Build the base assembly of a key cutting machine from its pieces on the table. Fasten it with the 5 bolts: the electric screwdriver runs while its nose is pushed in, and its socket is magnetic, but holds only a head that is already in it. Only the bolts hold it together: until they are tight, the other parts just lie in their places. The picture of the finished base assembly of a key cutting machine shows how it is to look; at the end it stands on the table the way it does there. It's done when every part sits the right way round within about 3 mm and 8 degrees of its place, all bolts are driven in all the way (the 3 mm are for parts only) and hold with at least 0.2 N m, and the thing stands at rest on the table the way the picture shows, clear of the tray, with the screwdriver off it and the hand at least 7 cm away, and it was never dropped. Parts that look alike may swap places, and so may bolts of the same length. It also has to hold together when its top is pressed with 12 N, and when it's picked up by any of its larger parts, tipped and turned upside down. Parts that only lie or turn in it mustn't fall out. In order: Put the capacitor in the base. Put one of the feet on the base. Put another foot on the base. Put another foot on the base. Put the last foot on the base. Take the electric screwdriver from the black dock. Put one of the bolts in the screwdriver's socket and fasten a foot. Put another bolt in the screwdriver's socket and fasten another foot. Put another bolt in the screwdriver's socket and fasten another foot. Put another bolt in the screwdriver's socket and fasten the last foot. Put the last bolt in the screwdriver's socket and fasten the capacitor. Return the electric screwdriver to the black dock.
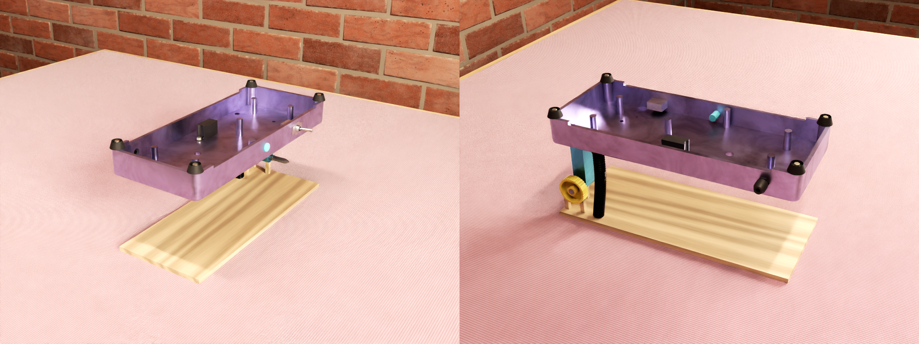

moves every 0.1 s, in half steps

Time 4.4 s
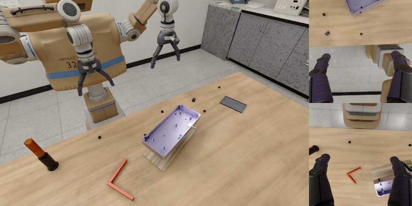C543 R430607392500600500587499549126t500426646i500574647e383530371 L514587422499600498413498451126t500575646i500426647e515518476

R497498501 L497498501
hold
hold
L496496501
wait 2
R496498501
hold
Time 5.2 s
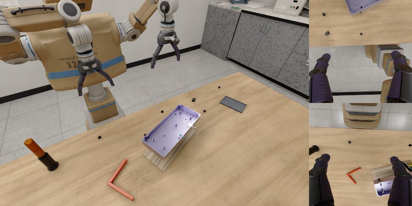C543 R430607392500600500587500549126t500426646i500574647e384530371 L514587422499600498413498451126t500575646i500426647e515518476

hold
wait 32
R497494501 L497492501
R497482501e499486502 L497482501e499486497
R496468501e499470502 L496468501e501470498
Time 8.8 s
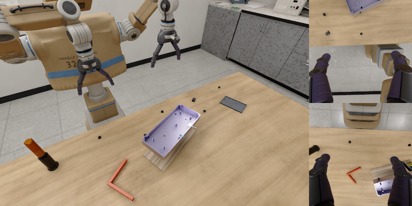C543 R431605392500600500587500549126t500426646i500574647e383529372 L514585422499600498413498451126t500575646i500426647e514517476

R496454501e500456500 L496454501e501456496
R496446501e502448501 L495444503e501446496
R497436501e501440503 L497436501e501438496
R497432501e502434501 L497432501e501432496
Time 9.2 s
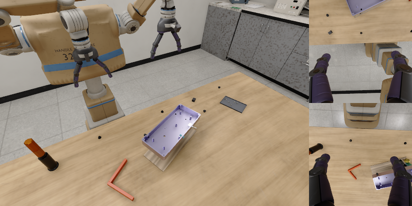C543 R431593392500600500587499549126t500426646i500574647e383518372 L514573422499600498413498451126t500575646i500426647e513506476

R497430503e504428499 L496430501e506426496
R496434501e506430494 L496432501e510424495
R496438501e509432490 L497438501e514426494
R497446501e511438487 L497446501e521432494
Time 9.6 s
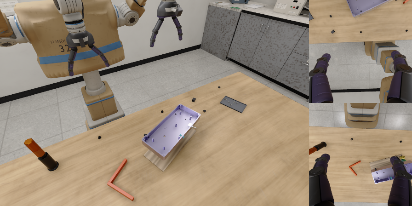C543 R430580392501600500587499549126t500426646i500574647e382506374 L514560422499600498413498451126t500575646i500426647e511494477

R497460501e513448485 L496458501e525442493
R497472501e513460485 L496470501e525456493
Re511476487 Le523472493
hold
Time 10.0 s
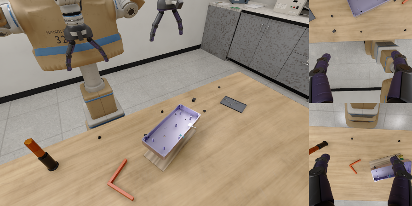C543 R431575392500600500587500549126t500426646i500574647e383498373 L514555422499600499413498451126t500575646i500426647e513486476

hold
hold
hold
hold
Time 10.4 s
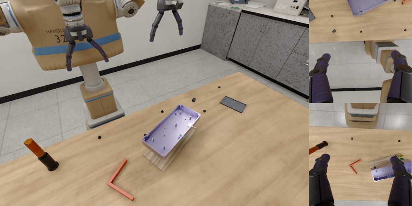C543 R430576392500600500587500549126t500426646i500574647e383498372 L514556422499600498413498451126t500575646i500426647e514486476

hold
hold
B500504500
B500509500
B500516500
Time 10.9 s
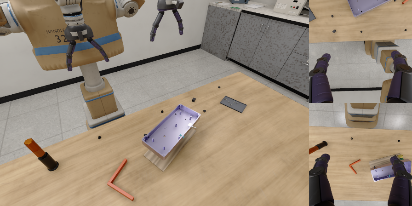C543 R431576393500600501587499549126t500426646i500574647e385498373 L515555422499600498413498451126t500575646i500426647e515486477

B500522500
B500529500
B500535500
B500540500
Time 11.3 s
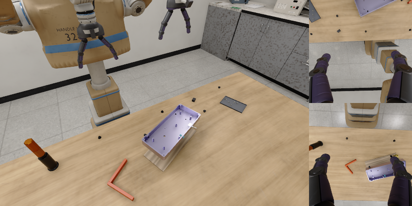C543 R442576399500600501587499549126t500426646i500574647e395498379 L525555428499600498413498451126t500575646i500426647e525486483

B500545500
B500550500
B500556501
B500560501
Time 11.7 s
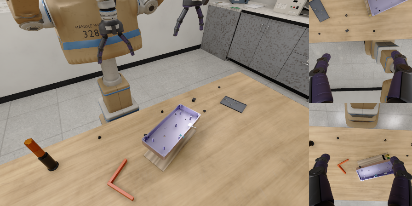C543 R459576408500600501587499549126t500426646i500574647e412498389 L543555438499600498413498451126t500575646i500426647e543486493

B500563500
B500564500
B500567500
B500569500
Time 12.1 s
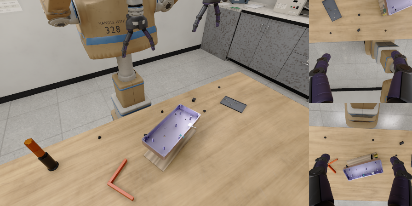C543 R483576422500600500587499549126t500426646i500574647e436498402 L566555451499600498413498451126t500575646i500426647e566486506

B500570500
B500570501
B500568501
B500569500
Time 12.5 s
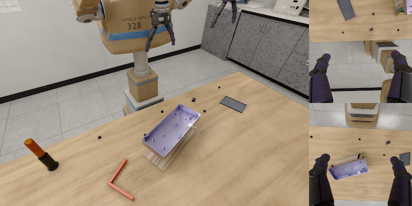C543 R508576436500600500587500550126t500426646i500574647e461498416 L592555465499600498413498451126t500575646i500426647e591486520

B500567500
B500564500
B500561500
B500559500
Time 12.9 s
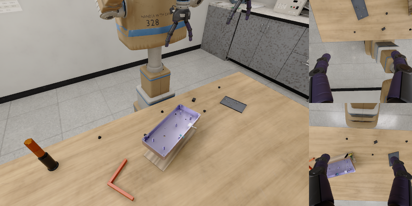C543 R532576449500600500587500550126t500426646i500574647e484498429 L615555478499600498413498451126t500575646i500426647e615486533

B500553501
B500551500
B500544500
B500539500
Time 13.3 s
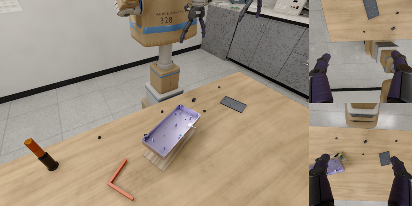C543 R550576459500600500587500550126t500426646i500574647e502498439 L634556489499600498413498451126t500575646i500426647e633486543

B500534500
B500526500
B500520500
B500514500
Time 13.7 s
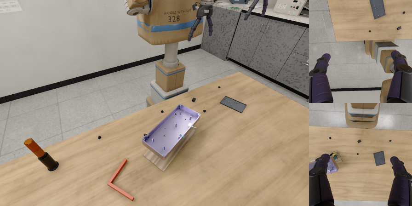C543 R561576465500600500587500550126t500426646i500574647e512498444 L644556495499600498413498451126t500575646i500426647e643486549

B500508500
hold
hold
hold
